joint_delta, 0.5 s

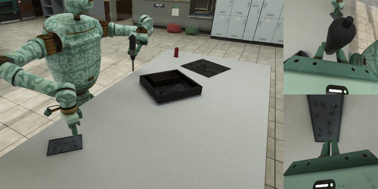R joints 106 75 -110 96 115 -87 -14, 480 -462 808, 0 0 -100, -87 50 0, 7. L joints 96 35 -63 104 131 -81 0, 502 13 1053, 0 -74 -67, -100 0 0, 35. Torso joints 227. Base. Camera 1086 -910 1407, -43 75 -50, 87 49 0

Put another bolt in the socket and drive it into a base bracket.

R486500518480534472332503 L495503502506495506497465 B500500500
